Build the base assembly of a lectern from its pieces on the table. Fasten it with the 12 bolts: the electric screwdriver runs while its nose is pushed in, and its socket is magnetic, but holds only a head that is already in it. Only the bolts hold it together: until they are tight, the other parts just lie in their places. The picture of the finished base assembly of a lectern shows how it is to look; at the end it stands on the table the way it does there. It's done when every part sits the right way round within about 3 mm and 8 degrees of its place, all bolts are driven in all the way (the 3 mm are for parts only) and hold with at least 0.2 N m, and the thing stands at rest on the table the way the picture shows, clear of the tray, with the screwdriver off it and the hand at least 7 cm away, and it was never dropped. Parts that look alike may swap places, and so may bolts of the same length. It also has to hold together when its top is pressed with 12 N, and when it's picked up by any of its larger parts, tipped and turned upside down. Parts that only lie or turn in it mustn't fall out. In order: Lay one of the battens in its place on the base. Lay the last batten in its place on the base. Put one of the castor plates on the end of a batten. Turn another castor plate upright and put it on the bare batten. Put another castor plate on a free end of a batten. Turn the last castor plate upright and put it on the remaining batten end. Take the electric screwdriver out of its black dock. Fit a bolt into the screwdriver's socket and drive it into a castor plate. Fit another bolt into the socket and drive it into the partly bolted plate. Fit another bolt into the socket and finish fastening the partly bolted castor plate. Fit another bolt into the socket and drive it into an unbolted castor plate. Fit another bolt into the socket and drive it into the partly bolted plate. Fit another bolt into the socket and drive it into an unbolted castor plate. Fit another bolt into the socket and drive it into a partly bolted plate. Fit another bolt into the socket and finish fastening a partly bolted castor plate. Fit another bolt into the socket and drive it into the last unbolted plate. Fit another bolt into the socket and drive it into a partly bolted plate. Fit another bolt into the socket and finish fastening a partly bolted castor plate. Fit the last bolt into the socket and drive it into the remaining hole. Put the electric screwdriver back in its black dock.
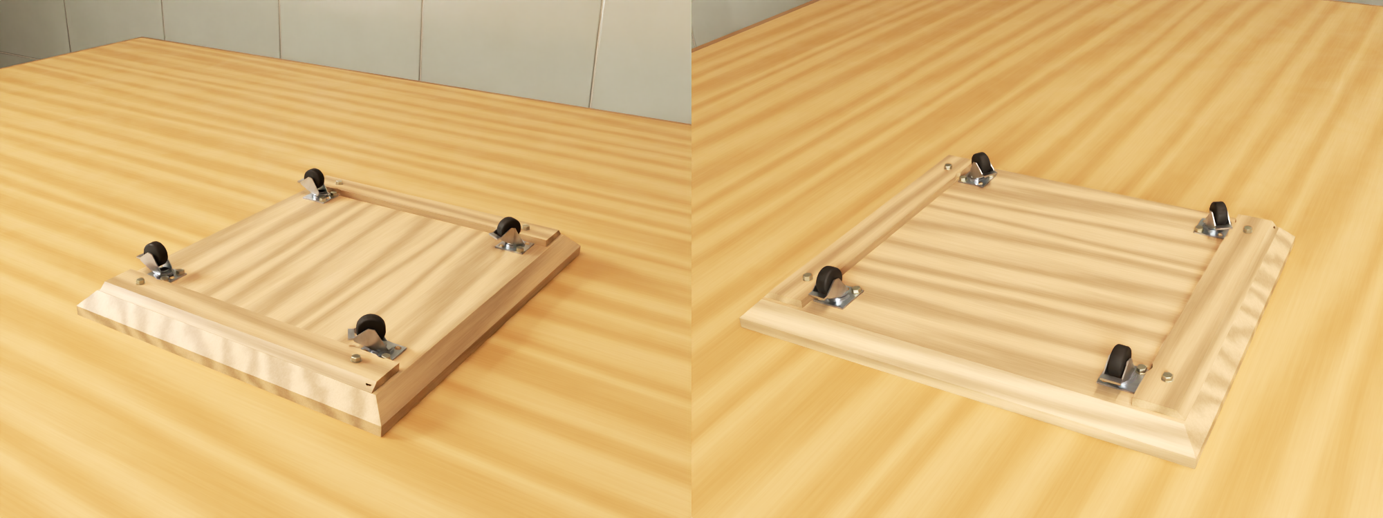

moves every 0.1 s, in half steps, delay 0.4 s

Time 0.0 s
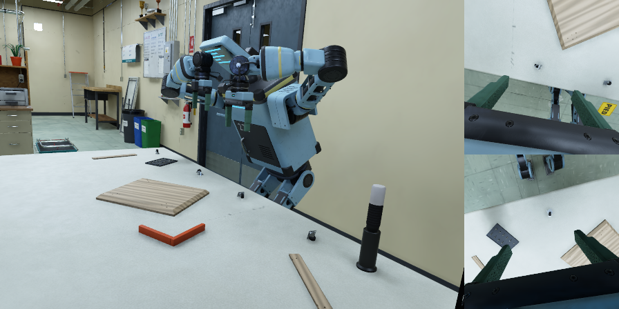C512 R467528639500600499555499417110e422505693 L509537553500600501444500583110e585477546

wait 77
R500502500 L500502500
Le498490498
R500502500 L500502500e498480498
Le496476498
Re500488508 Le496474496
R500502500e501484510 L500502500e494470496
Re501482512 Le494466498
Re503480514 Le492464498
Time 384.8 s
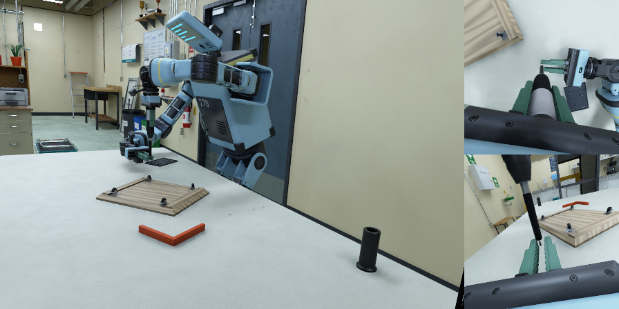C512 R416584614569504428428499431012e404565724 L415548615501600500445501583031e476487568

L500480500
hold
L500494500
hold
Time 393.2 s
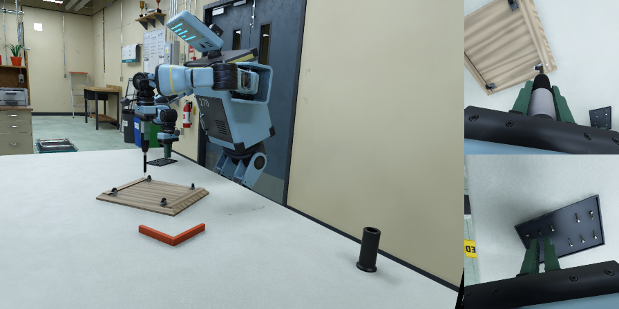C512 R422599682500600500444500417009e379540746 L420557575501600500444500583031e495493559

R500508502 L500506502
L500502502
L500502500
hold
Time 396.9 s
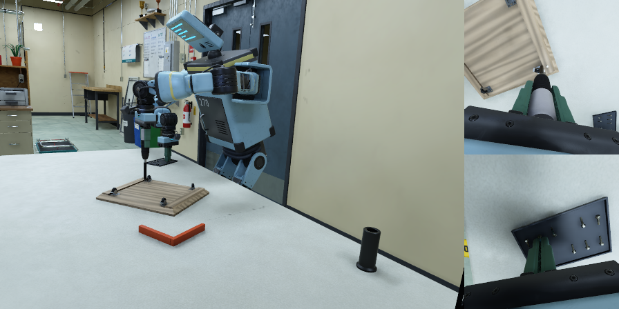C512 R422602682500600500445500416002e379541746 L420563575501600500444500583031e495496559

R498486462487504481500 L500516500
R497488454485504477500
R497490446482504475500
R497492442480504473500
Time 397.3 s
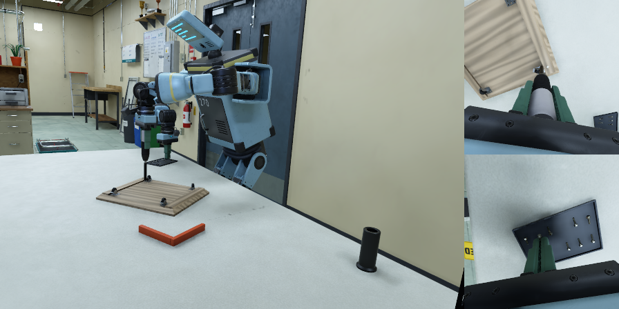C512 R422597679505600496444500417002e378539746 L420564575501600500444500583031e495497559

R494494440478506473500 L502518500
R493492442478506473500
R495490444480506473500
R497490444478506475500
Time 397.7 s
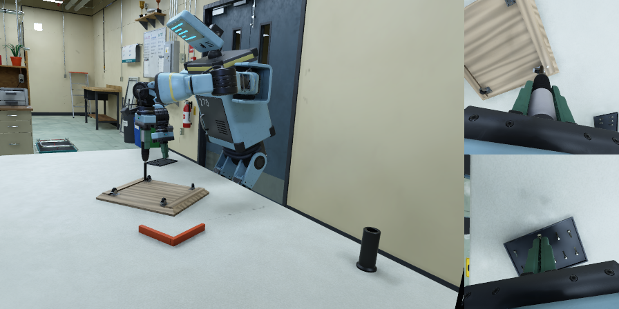C512 R422595668523596483442500419002e378540748 L420564575501600500444501583031e494497559

R497488444478506475500 L500518500
R497488444478504475500
R495490444478504475500
R493490442478506475500
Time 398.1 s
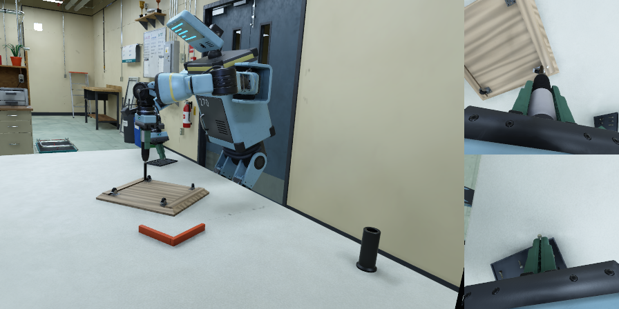C512 R421593656540586468438500422002e380542748 L420565575501600500444501583031e494497559

R493490442478506475500
R493490444478506475500 L502518500
R493490444476506475500
R493490444477506477500
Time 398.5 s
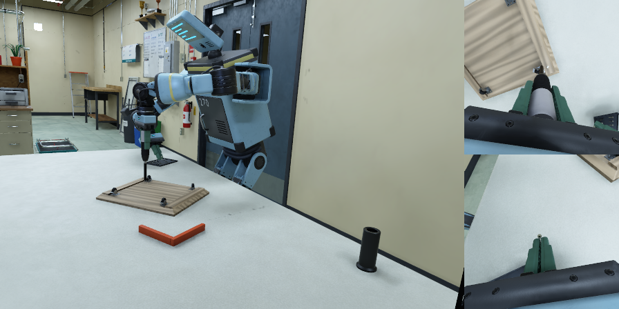C512 R420591643554570454435500424002e383547745 L420565575501600500444501583031e494497559

R493488444477506477500
R493488444476506475500 L500518500
R493488444478506475500
R493488448479506479500
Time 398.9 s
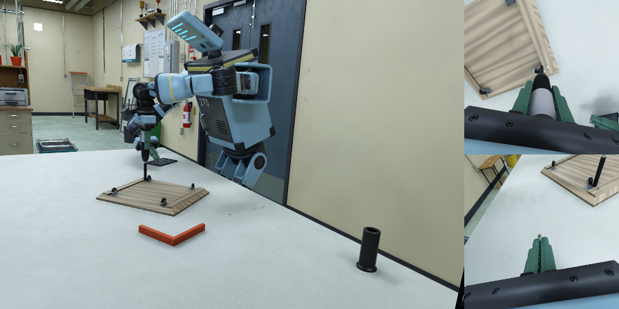C512 R419588631563550441432499427002e388553740 L420565575501600500444501583031e494497559

R493488456481504483500 L502518500
R494492466485504485500
R495494476489502489500 L500518500
R497496486 Le500502498
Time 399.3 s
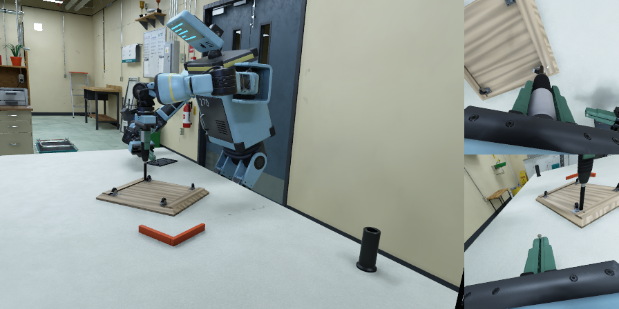C512 R417585620568528432429499429002e396559732 L420565575502600500444501583031e494497559

R498498494498502498500 L500518500
L502518500
hold
hold
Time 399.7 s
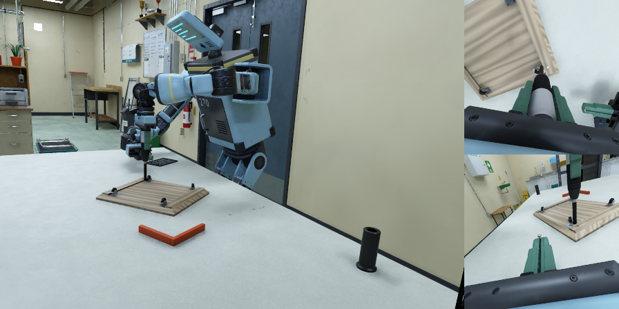C512 R416584614569516429428500430002e400562726 L420565575502600500444501583031e494497559

L502518500
hold
hold
hold
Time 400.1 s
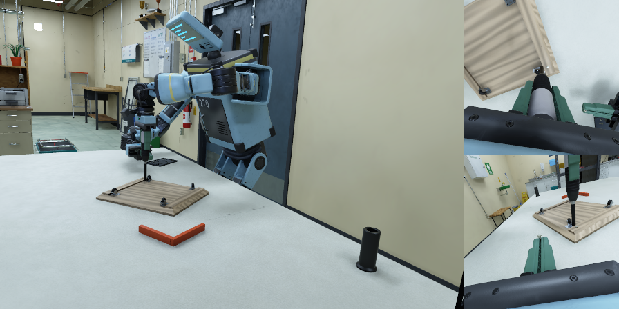C512 R416584614568516428427499431002e400563727 L420565575501600500444501583031e494497559

hold
hold
hold
hold
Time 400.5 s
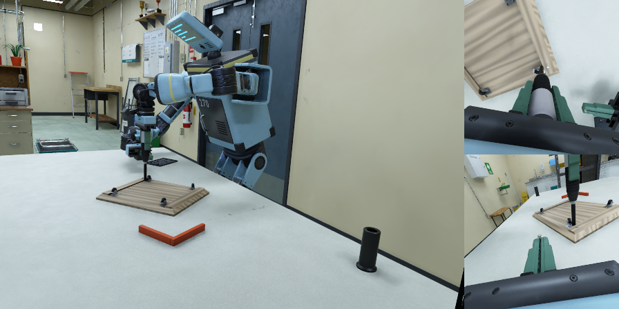C512 R416584614568516428428500431002e400563727 L420565575501600500444501583031e494497559

hold
hold
hold
hold
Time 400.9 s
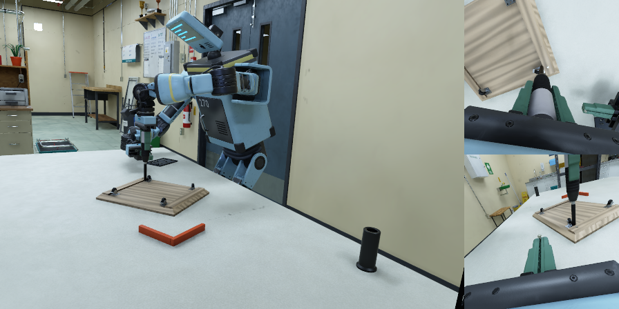C512 R416584614568516428428500431002e400563727 L420566575501600500444501583031e494497559

hold
hold
hold
hold
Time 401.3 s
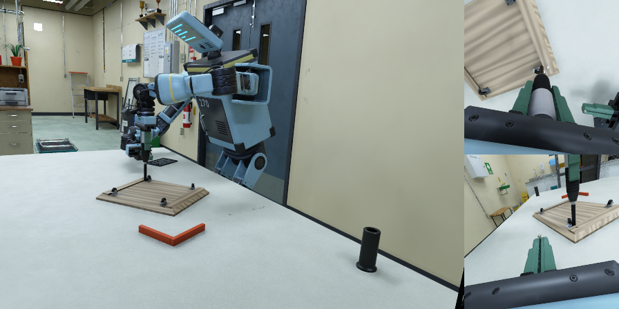C512 R416584614568516428428499431002e400563727 L420566575501600500444501583031e494497559

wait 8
L502510500
L502500500
L500484500
L500470502
L498452506
L497446514
L496450528e492472504
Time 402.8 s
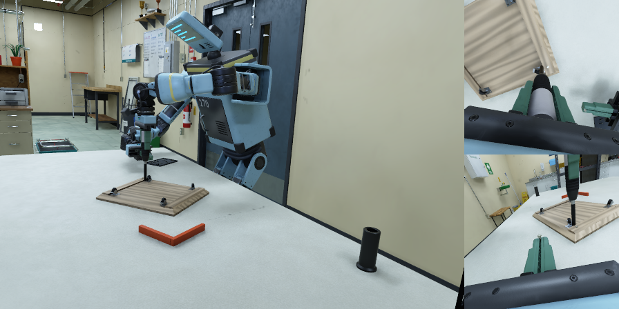C512 R416584614568516428428500431002e400563727 L420564575501600500444500583031e494496559

L495456544
L488460563
L485464577
L485464587
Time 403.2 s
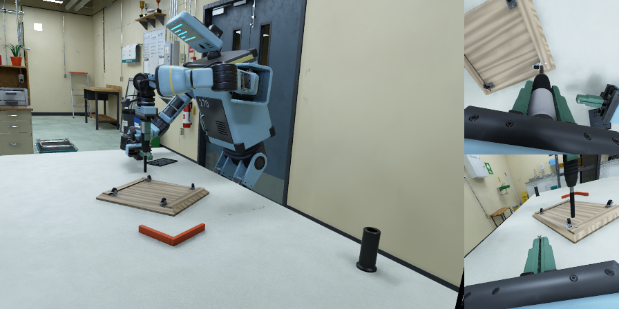C512 R416584614568516428428500431002e400562727 L420554578501600500444500583031e494492559

L485466589e457476523
L487472585
L491478577
L492486561
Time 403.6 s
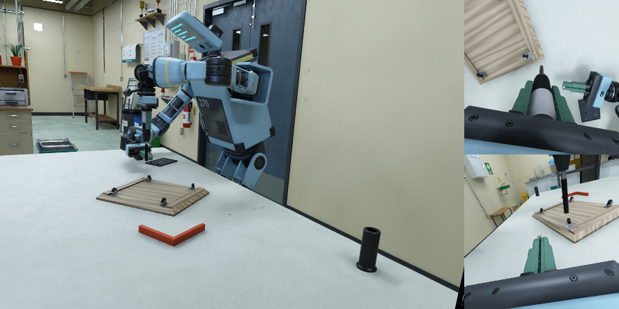C512 R416584614568516428428500431002e400562727 L417546594501600500444501583031e487488562

L493490545
L496498526
L499504510
hold
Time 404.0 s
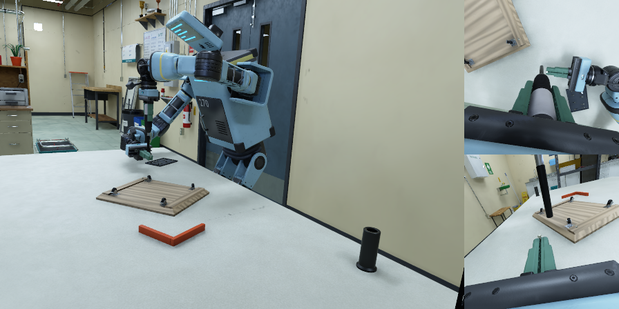C512 R416584614568516428428500431002e400562727 L414541610501600500444501583031e478484567

hold
hold
hold
hold
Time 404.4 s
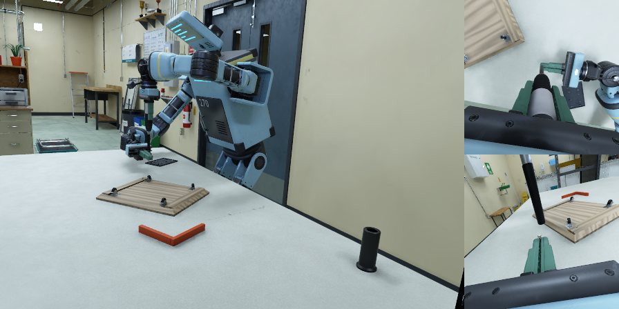C512 R416584614568516428428500431002e400562727 L414541614501600500444501583031e476484569

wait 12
L502500502
L508504506
L512508507
L508512506e504500498
L504514502
L502512500
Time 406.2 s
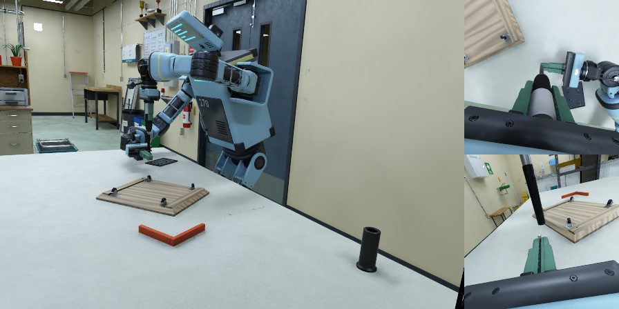C512 R416584614568516428428500431002e400562727 L414541614501600500444501583031e476484568

L502510500
L498506498
L498504498
L504502500
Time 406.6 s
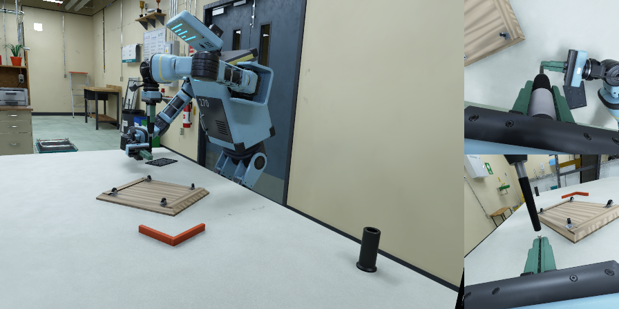C512 R416584614568516428428500431002e400562727 L416544615501600500444501583031e477485568

L506502502
L502500506
L496500506
L494500500
